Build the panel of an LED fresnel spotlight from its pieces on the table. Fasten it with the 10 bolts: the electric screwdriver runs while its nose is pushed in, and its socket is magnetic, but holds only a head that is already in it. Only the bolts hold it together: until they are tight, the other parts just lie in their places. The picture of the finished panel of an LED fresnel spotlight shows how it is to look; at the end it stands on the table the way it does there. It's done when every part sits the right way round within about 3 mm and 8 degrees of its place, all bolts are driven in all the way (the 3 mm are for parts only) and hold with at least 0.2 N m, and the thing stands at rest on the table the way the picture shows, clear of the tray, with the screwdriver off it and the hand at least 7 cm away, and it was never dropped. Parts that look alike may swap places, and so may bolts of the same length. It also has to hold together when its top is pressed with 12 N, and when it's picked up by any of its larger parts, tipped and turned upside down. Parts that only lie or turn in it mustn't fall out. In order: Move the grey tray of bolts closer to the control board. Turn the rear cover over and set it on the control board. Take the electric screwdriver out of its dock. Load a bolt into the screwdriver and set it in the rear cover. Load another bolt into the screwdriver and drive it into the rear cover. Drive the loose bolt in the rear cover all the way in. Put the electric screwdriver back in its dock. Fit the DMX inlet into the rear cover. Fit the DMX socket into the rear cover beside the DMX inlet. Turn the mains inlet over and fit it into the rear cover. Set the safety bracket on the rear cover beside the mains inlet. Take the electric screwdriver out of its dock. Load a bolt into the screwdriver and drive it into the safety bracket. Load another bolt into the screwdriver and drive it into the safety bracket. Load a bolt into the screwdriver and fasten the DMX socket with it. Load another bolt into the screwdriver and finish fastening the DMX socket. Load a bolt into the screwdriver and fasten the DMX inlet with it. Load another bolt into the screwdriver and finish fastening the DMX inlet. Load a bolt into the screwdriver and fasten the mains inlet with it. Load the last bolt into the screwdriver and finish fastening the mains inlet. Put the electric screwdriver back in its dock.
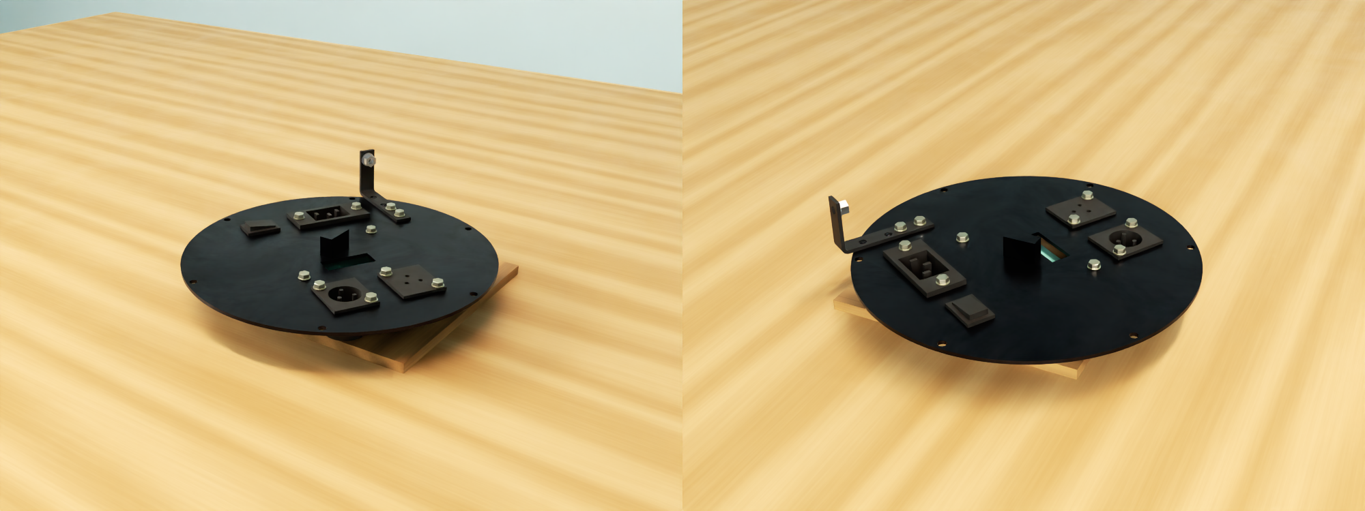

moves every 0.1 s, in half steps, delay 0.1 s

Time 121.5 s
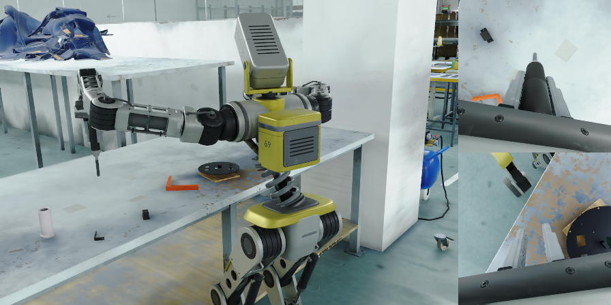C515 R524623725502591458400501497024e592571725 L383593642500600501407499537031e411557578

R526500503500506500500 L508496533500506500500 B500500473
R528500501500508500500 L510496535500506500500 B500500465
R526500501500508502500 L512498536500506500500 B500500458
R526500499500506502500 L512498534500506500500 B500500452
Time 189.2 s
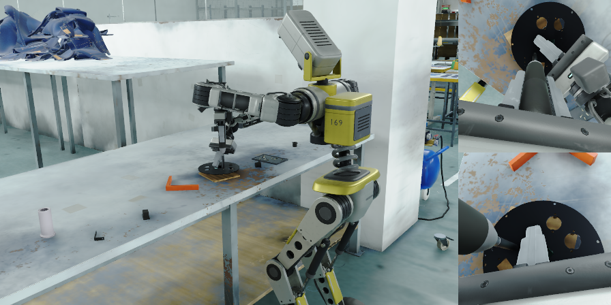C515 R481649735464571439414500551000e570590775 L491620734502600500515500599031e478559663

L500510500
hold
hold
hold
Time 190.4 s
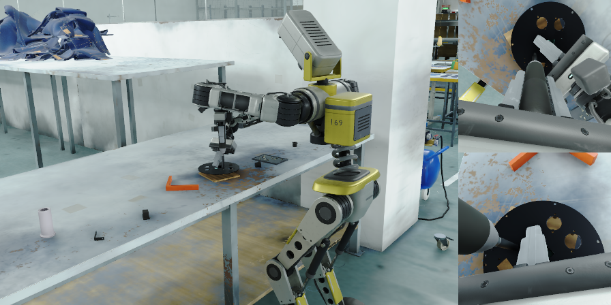C515 R481649735465571439414500551000e570590775 L491620734502600500515500599031e478559663

hold
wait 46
R500502500
hold
R500504500
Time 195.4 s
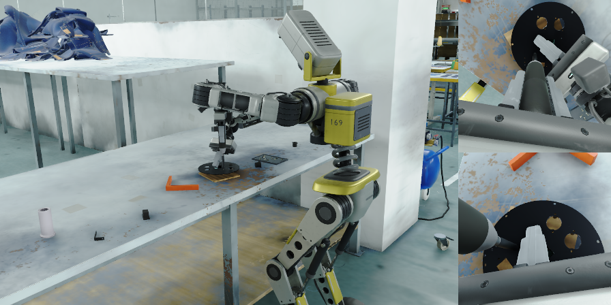C515 R481649735465571439414500551000e570590774 L491620734502600500515500599031e478559663

R500506500
R500506500
R500506500
hold
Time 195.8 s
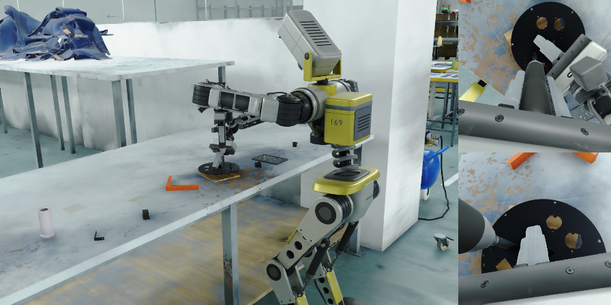C515 R481650735465571439414500551000e570591774 L491620734502600500515500599031e478559663

R500504500
L500498500
L498494500
L498488500
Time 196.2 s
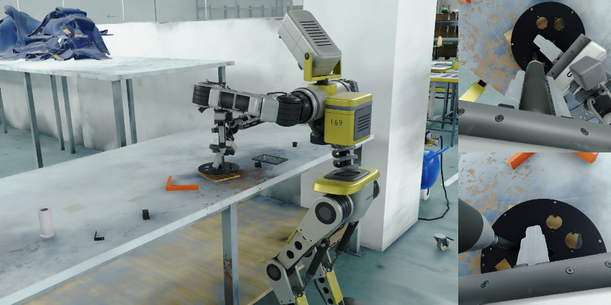C515 R481650735464571439414500551000e570591774 L491620734502600500515500599031e478559663

L498482500
L498478500
L500478500
L500482500
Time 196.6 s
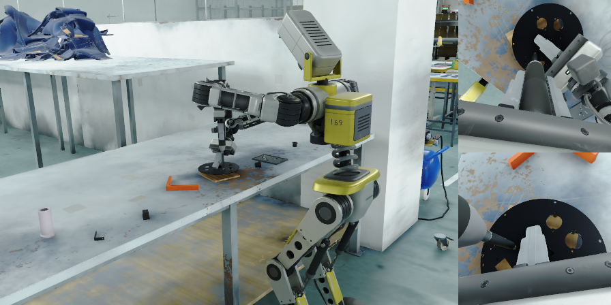C515 R481650735464571439414500551000e570591774 L491616733502600500515499599031e478557662

L500486500
R500498500 L500486500
R500490500 L500484500
R504474504 L502472500
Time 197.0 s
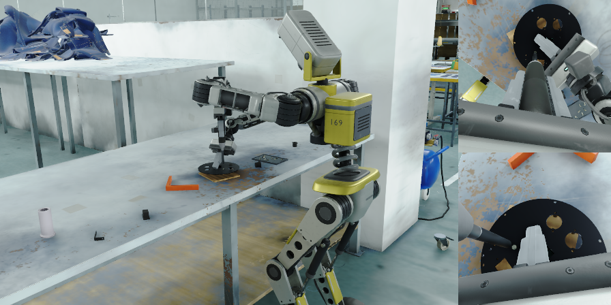C515 R481649735465571439414500551000e570590774 L491613733502600500515500599031e478556662

R507460511 L502458500
R516450522502498502500 L500440500
R526444533508494503514 L498426502
R540444549517486506510 L503424506
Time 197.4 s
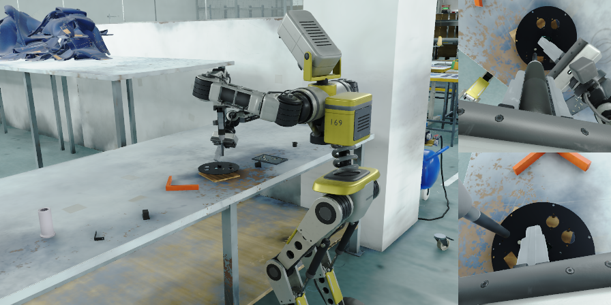C515 R485639739465572441413498549000e574584780 L491601734502600500515499599031e480551662

R555450563529478511500 L509436511e517464512
R564462572539470515500e556442541 L519456522
R569472577544462515500 L532480536
R573486577549456514500 L544504552
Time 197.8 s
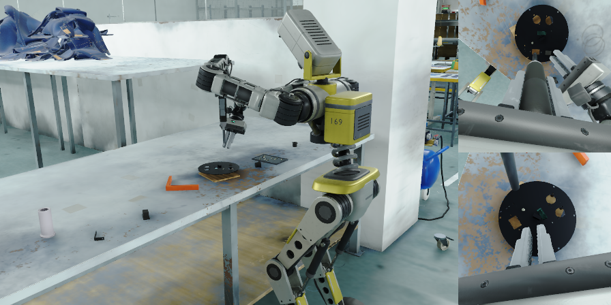C515 R498630754468583455406478526010e586572789 L495591738502600500515500599031e484544667

R573498577549454510500 L553524563
R573506577550454506500 L558532567
R575518579548452504500 L563538566
R575532581546450499500e551484512 L559536559
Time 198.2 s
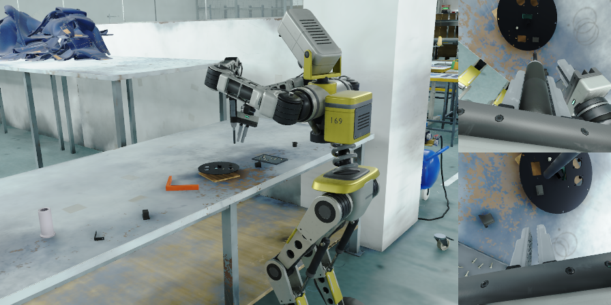C515 R512631769473593475406470488010e596567793 L506597751502600500515500599031e489546678

R573540583545450497500 L550532552
R571546579543450493500 L538522539
R570552575541452491500 L525512525
R559556563535458490500 L514508514
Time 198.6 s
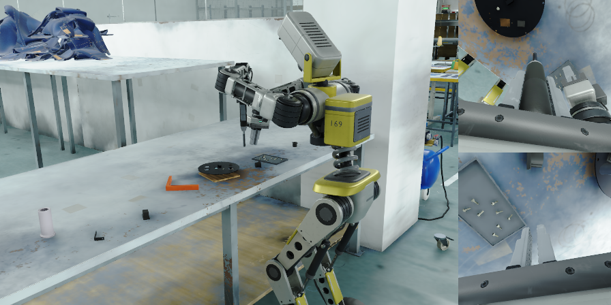C515 R530642789482598502421486441010e608566796 L516603761502600500515500599031e499552691

R546552550527468489500
R530540534517478492500
R514526518508490497500e500502500
R505514507504496498500
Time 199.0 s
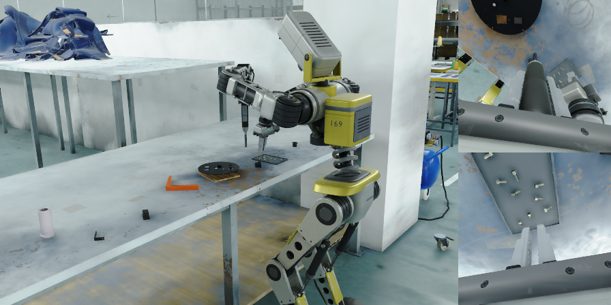C515 R537651797486598513432500427010e611568796 L517604762502600500515500599031e500552692

hold
hold
R500500500
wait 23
R500502498
R500508500500498500500
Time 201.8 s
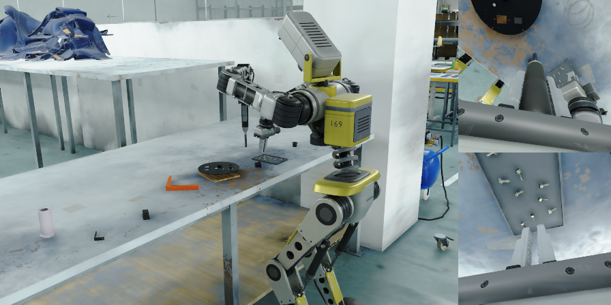C515 R537651797486598513432500426010e611568796 L517604762502600500515500599031e500552692

R500514500500496500500
R498520500500494500500
R498524500500492500500
R498522500
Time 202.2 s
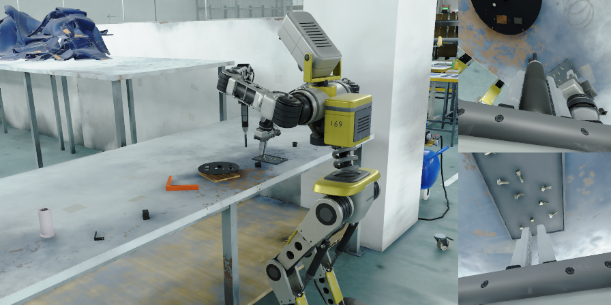C515 R537655797486598513436500423010e609570796 L517604762502600500515500599031e500552692

R500516500500498500500
R500510500
R500506500
hold
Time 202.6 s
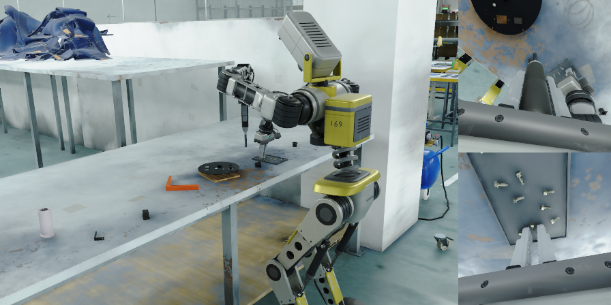C515 R537658797486598512437500423010e609571796 L517604762502600500515500599031e500552692

R500502500500500500490
hold
hold
hold
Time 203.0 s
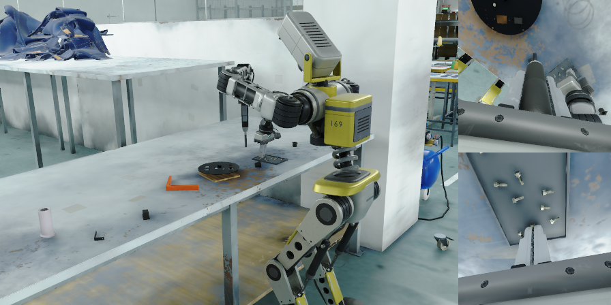C515 R537658797486598512437500423002e609571796 L517604762502600500515500599031e500552692

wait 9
R502500500
R500494500
R498484498498504504500
R495472491491512507500
R492466485482522512500
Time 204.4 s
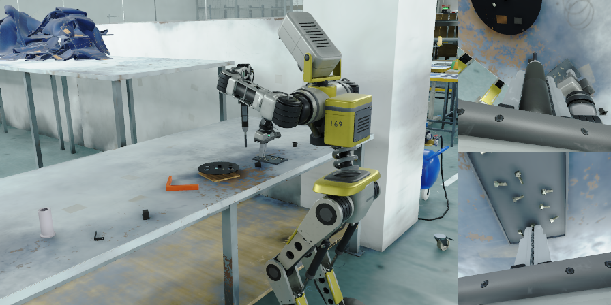C515 R537656797485598512436499423002e610571796 L517604762502600500515500599031e500552692

R489466477472534519500
R485468470463544522500
R482472464453550521500
R479474459445554520500
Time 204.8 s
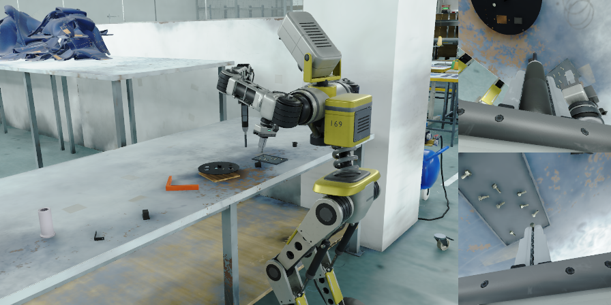C515 R534649792474596498421477444002e616571797 L517604762502600500515500599031e500552692

R479478459442554517500e528514499
R480482461440552513500
R480488461437550509500
R480494461433546506500
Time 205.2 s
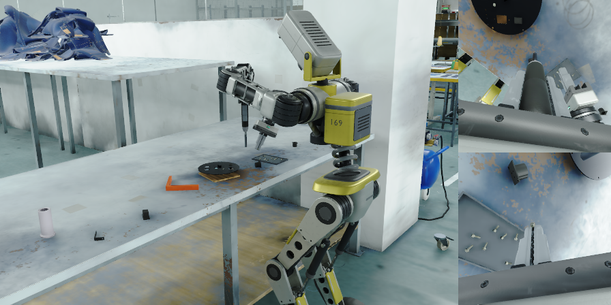C515 R529644782454583470412452502002e623576796 L517604762502600500515500599031e500551692

R482496462431544502500
R484498462430540498500
R482502462428534493500
R480504461432528492500
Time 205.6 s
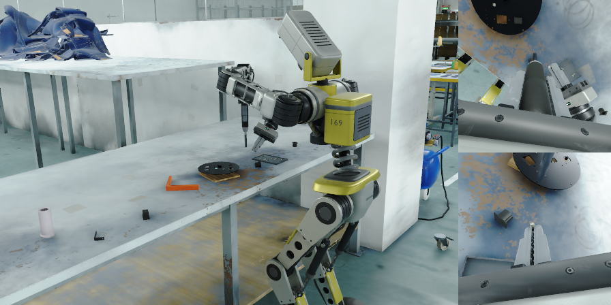C515 R525643774440561448421467552002e625585795 L517604762502600500515500599031e500551692

R476506463443522491500
R476504463455514493500
R476504467470508496500
R479502473484504498500
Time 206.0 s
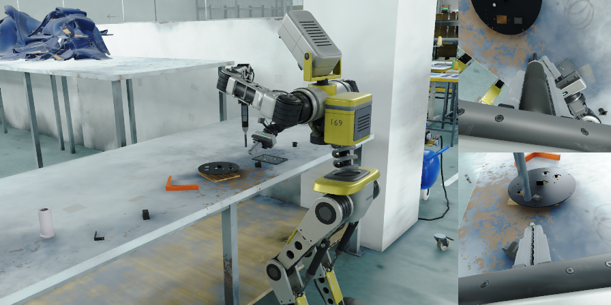C515 R520644766435542436429497570002e621593793 L517604762502600500515500599031e500551692

R482500480
R489500489
R495500495
hold
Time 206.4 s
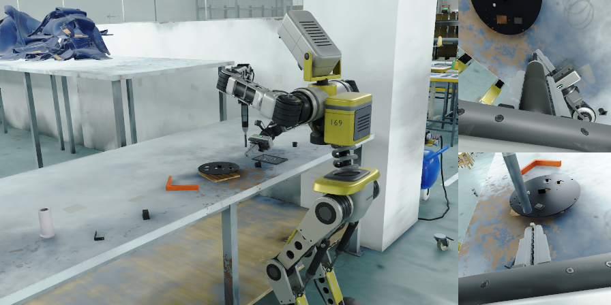C515 R517645762435539435429500571002e619594793 L517604762502600500515500599031e500551692

hold
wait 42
L500500500
L500504500
L500510502
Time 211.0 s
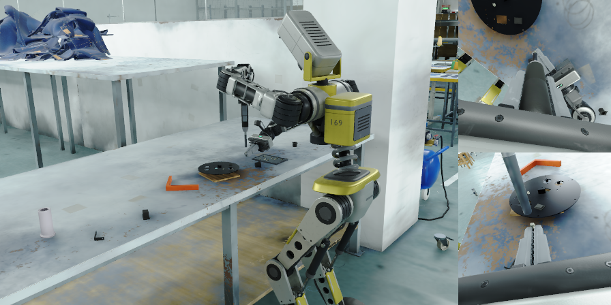C515 R517645762435539435429500571002e619594793 L517604762502600500515500599031e500552692

L498518502
L496522502
L496518502
L498512502
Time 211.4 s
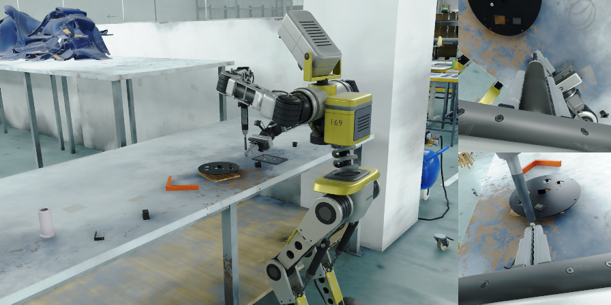C515 R517645762435539435429500571002e619594793 L516608763502600500515500599031e499554692

L502506500
L502504498
hold
hold
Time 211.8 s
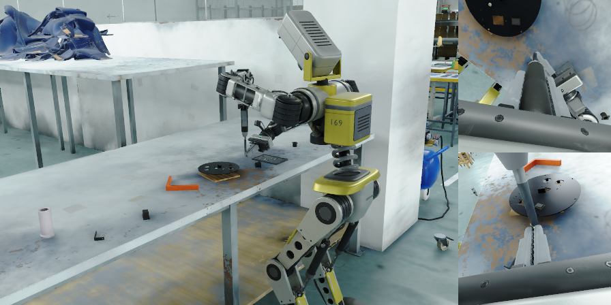C515 R517645762435540435429500571002e619594793 L516610763502600500515499599031e499554692

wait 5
L502500498
L507500495
R500496500 L507500495
L507500495
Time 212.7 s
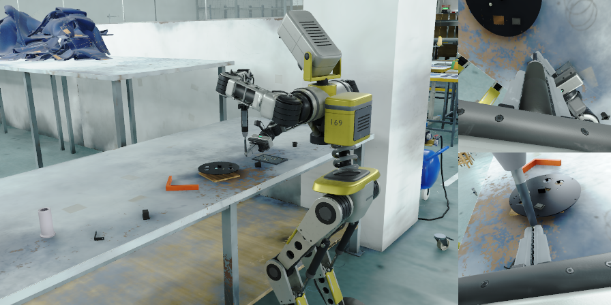C515 R517645762435540435429500571002e619594793 L517610762502600500515499599031e499554692

L502500496
L500502496
L496502498
hold
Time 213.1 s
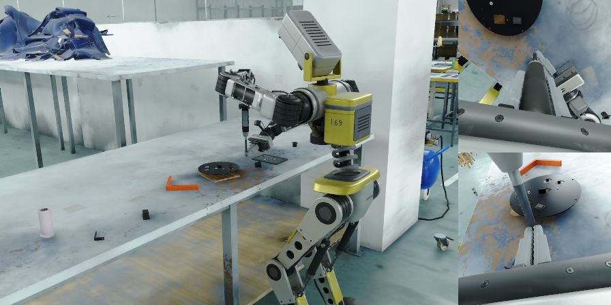C515 R517645762435540435429500571002e619594793 L517610762501600501515499599031e498554691

L496500502
L498500504
L500500504
L504500504
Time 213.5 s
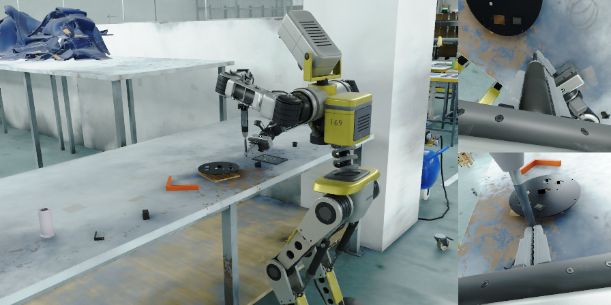C515 R517645762435540435430500571002e619594793 L517610762502600500515499599031e498554692

L506500503
L506500501502504500500
L504500496502540498500
L503500494500584498500
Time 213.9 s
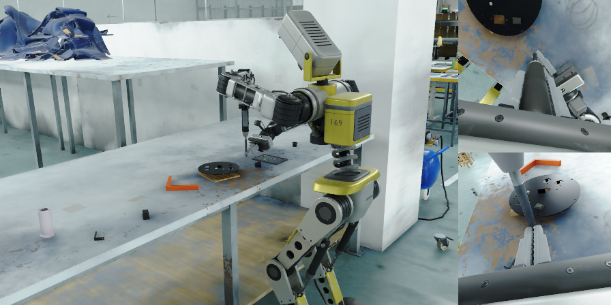C515 R517645762435540435429500571001e619594793 L517610762501600500519500598031e499554692

L500502496500610498500
L498502498498616498500
L496500500498614498500
L496500502500604498500
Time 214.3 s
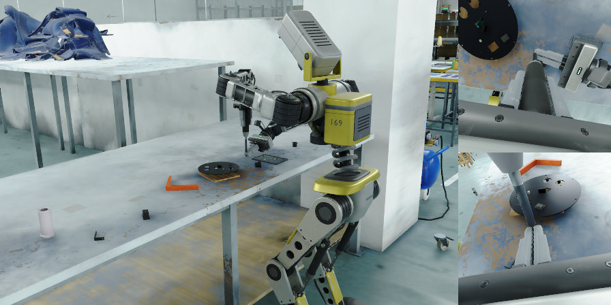C515 R517645762435540435429500571002e619594793 L517610762501600499578500562031e499556692

L500500500500534500500
L502502500500444500500
L504500500500396500500
L502498500500384498500
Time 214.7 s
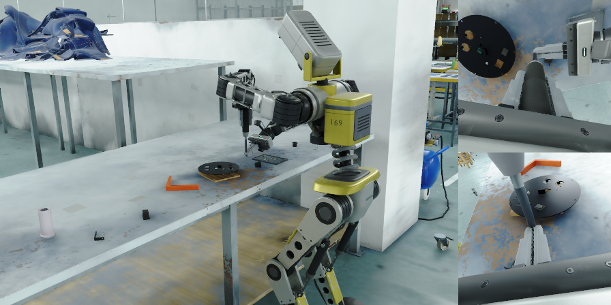C515 R517644762435539435429500571002e619594793 L517610762500600499590500543031e499557692

L502498500500386500500
L502498500500390500500
L502498500500426500500
L500498500500470498500
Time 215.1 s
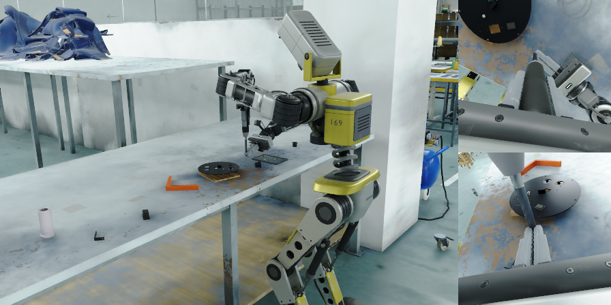C515 R517644762435539435429500571002e619594793 L517610762501600500527499596031e499555692

hold
hold
hold
hold
hold
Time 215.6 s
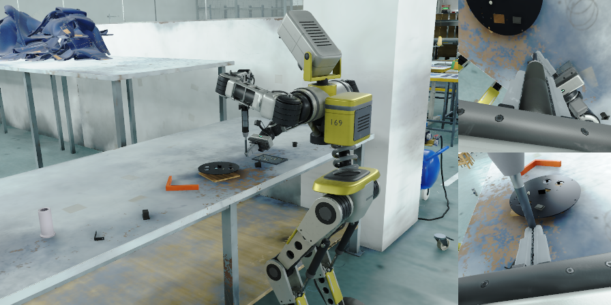C515 R517644762435539435429500571001e619594793 L517610762502600501514499599031e498555692

hold
hold
hold
hold
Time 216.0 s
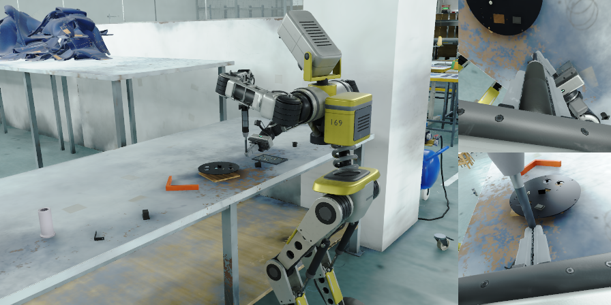C515 R517644762435539435429500571001e619594793 L517610762502600501514499599031e498555692

hold
hold
hold
hold
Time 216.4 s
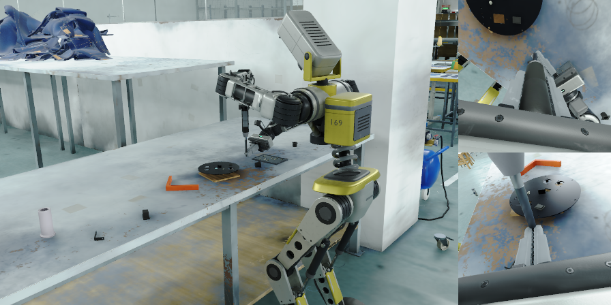C515 R517644762435539435429500571002e619594793 L517610762502600501514499599031e499555692

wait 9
R500502500500500500514
R500502500500500500512
hold
hold
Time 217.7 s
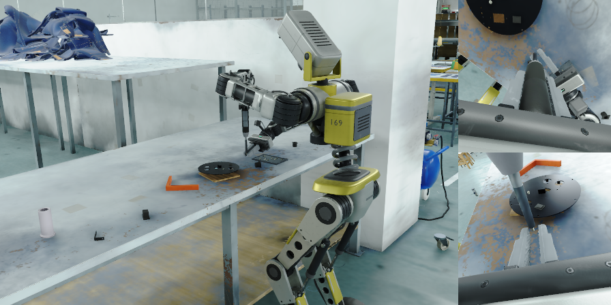C515 R517645762435539435429500571014e619594793 L517610762502600501514499599031e498555692

L498496500
L496490498
R498498498 L485486494
R496496498 L469488488
R489492495502498498486e483486504 L450496482
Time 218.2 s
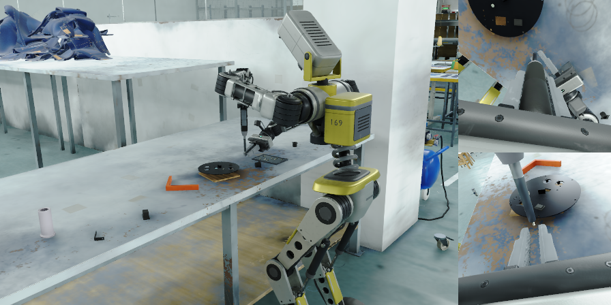C515 R516644762435539435429500571014e618594793 L514608761502600501514499599031e497554690

R475486487504494496500 L432504476
R458480479507490495500 L419510470
R441480471509486493500 L411512467
R430484465511484491500 L411514467
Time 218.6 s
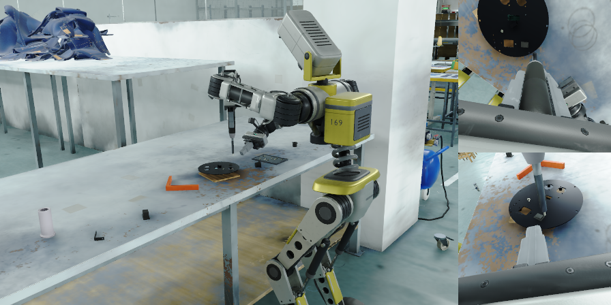C515 R510641759440544433425500567000e612591793 L500610756502600501514499599031e491555685

R426494463513482489500 L419516470
R428506463513482489500 L434518476
R433518468511482491500 L452518482
R447524474509486495500 L471514491
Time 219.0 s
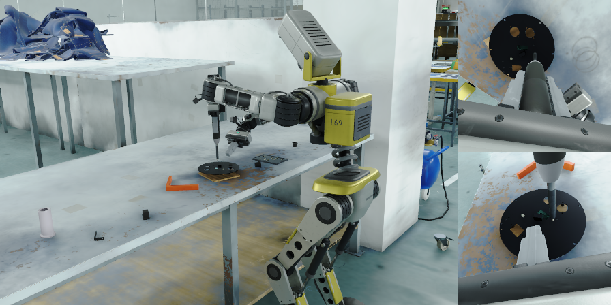C515 R492642750455555430416500554000e585588786 L482614749502600501514499599031e485558677

R462528481504492496500 L486510496
R477526489502496498500 L496506500
R491520495502498500500
R498514498
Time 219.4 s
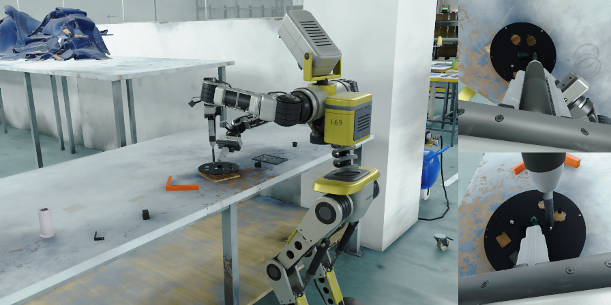C515 R486647747459557429414500550000e577591780 L480616749502600501514499599031e485559676

R500508500
R500504500
hold
hold
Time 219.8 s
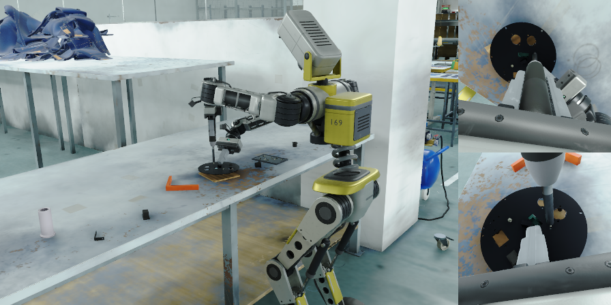C515 R486648747459557429414500550000e577592779 L480616749502600501514499599031e485559677

hold
hold
hold
hold
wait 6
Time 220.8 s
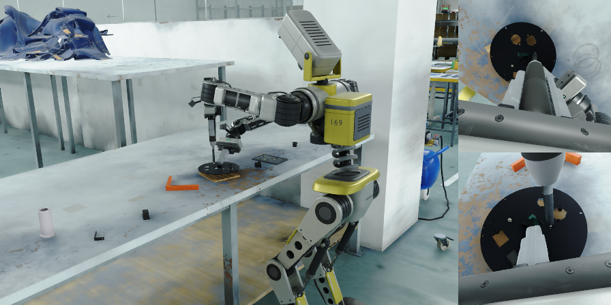C515 R486648747459557429414500550000e577592779 L480616749502600501514499599031e485559677

hold
hold
hold
hold
R500500500
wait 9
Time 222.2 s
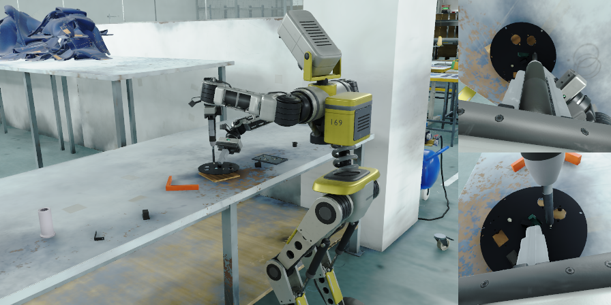C515 R486648747459557429414500550000e577592779 L480616749502600501514499599031e485559677

hold
hold
hold
hold
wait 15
